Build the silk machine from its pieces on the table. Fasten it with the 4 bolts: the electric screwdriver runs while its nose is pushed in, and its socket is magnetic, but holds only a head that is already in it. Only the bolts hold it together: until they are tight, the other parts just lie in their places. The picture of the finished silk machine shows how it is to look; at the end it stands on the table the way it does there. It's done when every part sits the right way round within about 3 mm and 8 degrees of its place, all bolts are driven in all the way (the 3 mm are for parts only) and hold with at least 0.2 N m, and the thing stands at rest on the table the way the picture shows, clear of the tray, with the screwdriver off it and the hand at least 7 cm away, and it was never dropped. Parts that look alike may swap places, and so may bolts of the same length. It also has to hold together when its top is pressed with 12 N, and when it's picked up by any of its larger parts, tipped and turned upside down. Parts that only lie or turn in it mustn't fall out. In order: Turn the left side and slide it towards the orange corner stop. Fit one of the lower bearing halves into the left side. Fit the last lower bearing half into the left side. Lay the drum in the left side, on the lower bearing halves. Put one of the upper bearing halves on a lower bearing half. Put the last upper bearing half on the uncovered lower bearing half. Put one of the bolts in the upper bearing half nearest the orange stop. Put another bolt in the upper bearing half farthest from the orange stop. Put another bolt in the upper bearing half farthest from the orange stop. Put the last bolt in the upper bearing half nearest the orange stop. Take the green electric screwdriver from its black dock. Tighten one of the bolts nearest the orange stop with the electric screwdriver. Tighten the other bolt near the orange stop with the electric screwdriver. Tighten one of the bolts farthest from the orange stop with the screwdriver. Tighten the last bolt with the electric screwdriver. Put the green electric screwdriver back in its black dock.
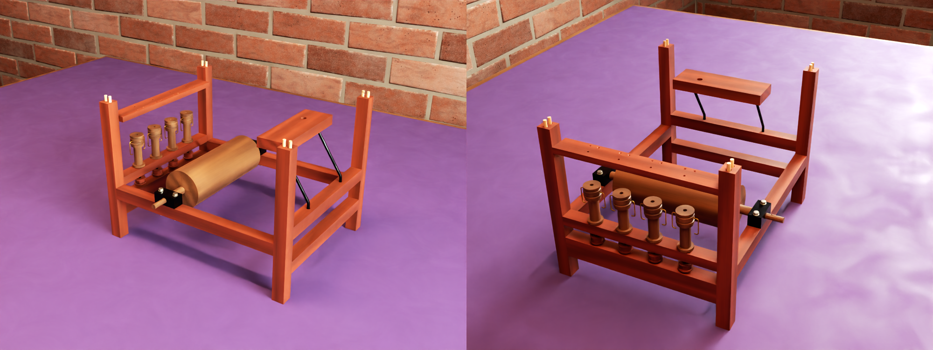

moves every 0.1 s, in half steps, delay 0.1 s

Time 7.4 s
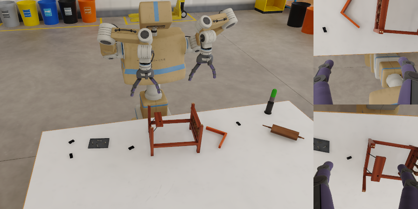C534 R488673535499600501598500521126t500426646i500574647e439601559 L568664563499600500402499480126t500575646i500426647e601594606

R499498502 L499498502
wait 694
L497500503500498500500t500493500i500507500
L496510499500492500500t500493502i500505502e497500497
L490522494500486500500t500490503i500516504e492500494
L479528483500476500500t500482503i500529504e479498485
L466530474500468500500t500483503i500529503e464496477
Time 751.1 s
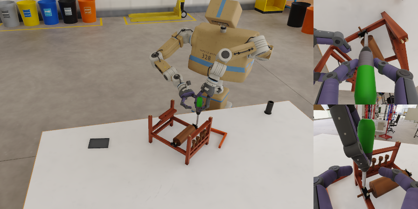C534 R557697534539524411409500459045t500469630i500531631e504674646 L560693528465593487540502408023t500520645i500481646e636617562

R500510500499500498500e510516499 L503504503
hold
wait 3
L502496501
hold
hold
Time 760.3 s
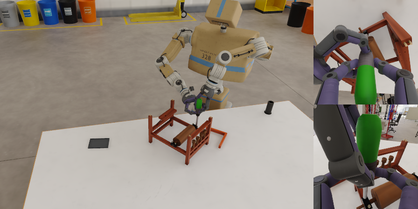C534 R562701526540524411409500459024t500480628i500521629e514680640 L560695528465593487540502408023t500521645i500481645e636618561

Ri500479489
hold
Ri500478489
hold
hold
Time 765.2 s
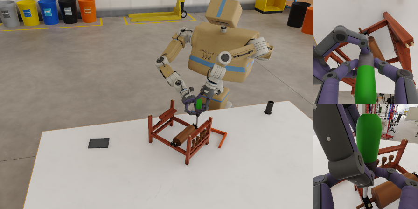C534 R561702526540524411409500459023t500481628i500521629e514681641 L560696528465593487540502408023t500521645i500481645e635619561

L502502501
hold
R499502502t500512494
hold
hold
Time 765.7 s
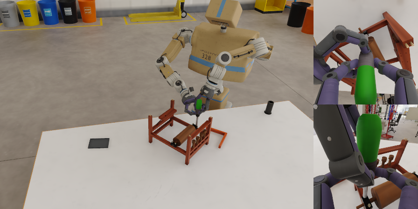C534 R561702526540524411409500459023t500481628i500521629e514681641 L560696528465593487540502408023t500521645i500481645e635619561

hold
L503502503
R501502502
hold
hold
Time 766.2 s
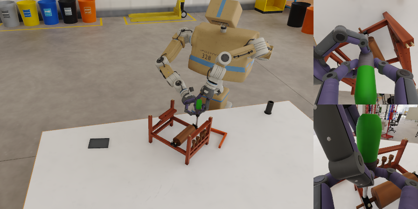C534 R561702526540524411409500459023t500481628i500521629e514681641 L560696528465593487540502408023t500521645i500481645e635619561

hold
L501502504
hold
R499502502 L503502503
hold
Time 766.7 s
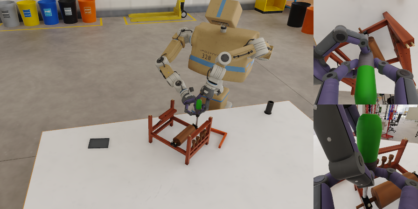C534 R561702526540524411409500459023t500481628i500521629e514681641 L560696528465593487540502408023t500521645i500481645e635619561

hold
R501502502
hold
hold
L503502503
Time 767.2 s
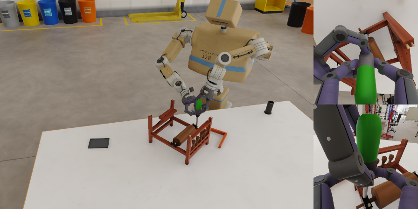C534 R561702526540524411409500459023t500481628i500521629e514681641 L560697528465593487540502408023t500521645i500481645e635620561

hold
hold
hold
hold
hold
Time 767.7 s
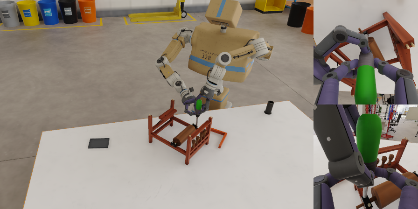C534 R561702526540524411409500459023t500481628i500521629e514681641 L560697528465593487540502408023t500521645i500481645e635620561

hold
R501502502
L503502503
hold
hold
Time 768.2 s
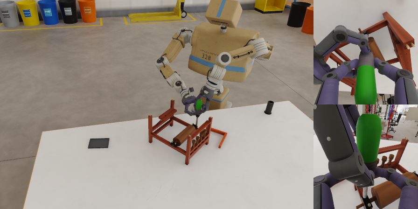C534 R561703526540524411409500459023t500481628i500521629e514681641 L560697528465593487540502408023t500521645i500481645e635620561

hold
R501502502
L503502503
hold
L503502503
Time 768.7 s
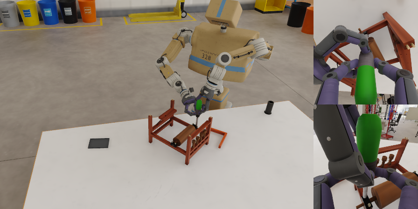C534 R561703526540524411409500459023t500481628i500521629e514681641 L560697528465593487540502408023t500521645i500481645e635620561

hold
R501502504
hold
hold
hold
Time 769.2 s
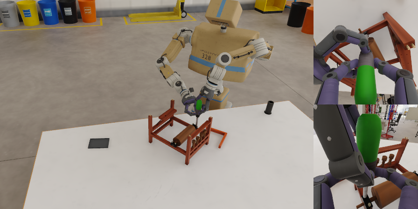C534 R562703526540524411409500459023t500481628i500521629e514681641 L560697528465593487540502408023t500521645i500481645e636620561

hold
L501502502
hold
Ri500478488
R501502504 L503502503
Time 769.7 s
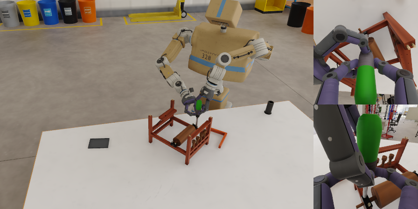C534 R561703526540524411409500459023t500481628i500521629e514681641 L560697528465593487540502408023t500521645i500481645e635620561

hold
L503502503
L503502503
R501502502
hold
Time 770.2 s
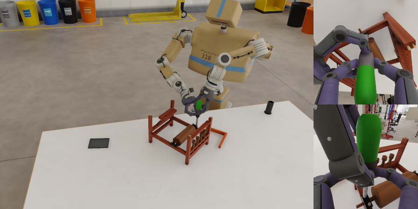C534 R561703526540524411409500459023t500481628i500521629e514681641 L560697528465593487540502408023t500521645i500481645e635620561

L503502503
hold
hold
R499500502t500512495
Ri500478487
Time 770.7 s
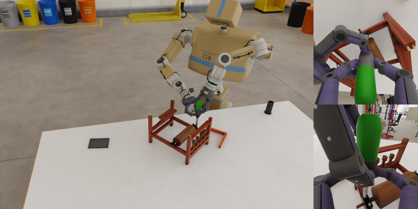C534 R562703526540524412409500459023t500481627i500521630e514681641 L560698528465593487541502409023t500521645i500481646e636620561

hold
hold
hold
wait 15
R501498502 L503498503
R499494502 L501496504
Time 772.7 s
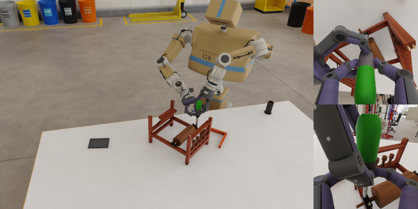C534 R561703526540524411409500459023t500480629i500521629e514681641 L560698528465593487540502408023t500521645i500481645e636620561

R498492501 L501494504i500533482
R500492500 L503494503
L503494503
hold
R501498502t500513494 L501498504
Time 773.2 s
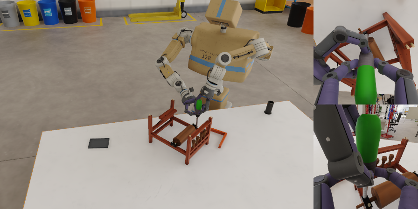C534 R561702526540524412409500459023t500480629i500521629e514681641 L560697528465593487540502408023t500521645i500481645e636620561

R501500502 L502500506
R501502504 L504502505i500533483
R501504502 L503504503
R501506502 L501504502
L501504502
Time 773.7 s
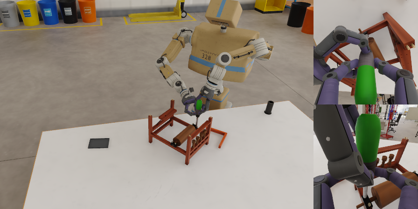C534 R561703526540524411409500459023t500480629i500521629e514681641 L560697528465593487540502408023t500521645i500482645e636620561

R501504502
R501502502 Li500533482
hold
hold
hold
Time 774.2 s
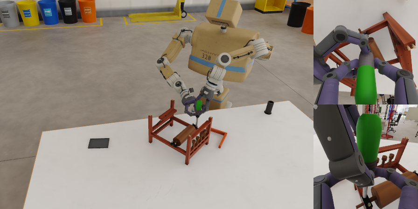C534 R561703526540524411409500459023t500481629i500521629e515682641 L560698528465593487540502408023t500521645i500481645e635620561

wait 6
Lt500478491
hold
hold
hold
hold
Li500532483
hold
hold
hold
hold
R501498502 L503498503
R501496502t500510496i500482491 L503494503
R501496502t500504498i500492497 L501494504
Rt500499500i500501500 L501496504
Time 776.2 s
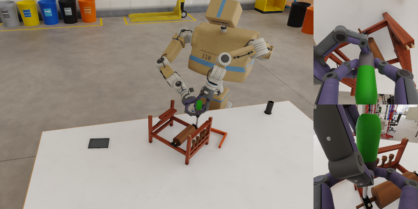C534 R561703526540524411409500459024t500480629i500521629e515681641 L560697528465593487540502408023t500521645i500482645e635620561

Rt500497500i500503500
Rt500496500i500505500
Rt500494500i500505500
Rt500495501i500504501
R501496504t500497501i500502501
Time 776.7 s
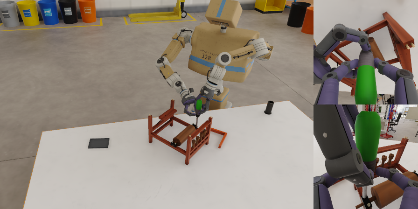C534 R561703526540524411409500459035t500474629i500526630e514681641 L560697528465593487540502408023t500521645i500482645e635620561

Rt500496501i500503501
R499496504t500496500i500504500
R500494506t500497500
R496488516 L501494504
R493482525 L501490504
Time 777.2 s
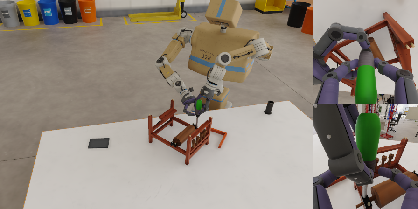C534 R561703526540524411409500459045t500469630i500530630e514681641 L560697528465593487540502408023t500521645i500482645e635620561

R488476530 L501482504
R486474533 L499474504
R485474533 L494476510
R483478530 L489482513
R484484523 L487488514
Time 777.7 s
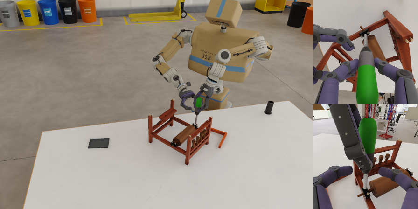C534 R557697534540524411409500459045t500469630i500531630e507681647 L559693529465593487540503408023t500521645i500482645e635618562

R485492519 L486492516
R487496514 L489496513
R492496508 L494496510
hold
hold
